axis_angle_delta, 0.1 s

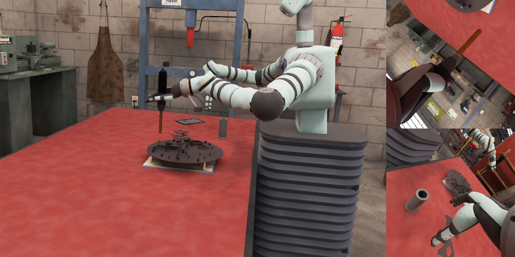R 437 -276 151, 0 0 -100, 0 100 0, 81, tips 13 -10 103, 20 88 105, 5 89 106. L 569 339 276, 76 64 -15, -60 77 21, 0, tips 15 -58 96, 18 -62 106, 4 -31 101. Base. Camera 217 1551 501, 16 -96 -25, -98 -17 5

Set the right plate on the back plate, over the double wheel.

right position: 0.3 0.2 -0.2; gripper: 7.9; thumb: 0.0 0.5 0.1; index: 0.0 -0.6 0.0; middle: 0.0 -0.5 -0.1
left position: -0.1 0.0 0.6; rotation: -0.77 0.63 -0.01 0.3; thumb: 0.4 -2.0 -1.6; index: -0.1 0.8 -0.2; middle: 0.0 0.4 -0.2
base: 0.0 0.0 0.0
